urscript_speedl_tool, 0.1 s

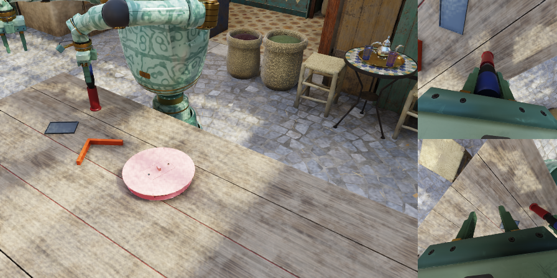R -756 585 1380, -1 100 0, 91 1 41, 50. L -477 686 1340, 0 100 -1, -15 1 99, 37. Base. Camera 836, 1 60 80, 100 -1 0

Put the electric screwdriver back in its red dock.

speedl(in_tool([0.000, 0.000, 0.000, 0.00, 0.00, 0.00]), a=5) # right
rq_move(139) # right
speedl(in_tool([0.000, 0.000, 0.000, 0.00, 0.00, 0.00]), a=5) # left
rq_move(255) # left
set_base([0.000, 0.000, 0.00])
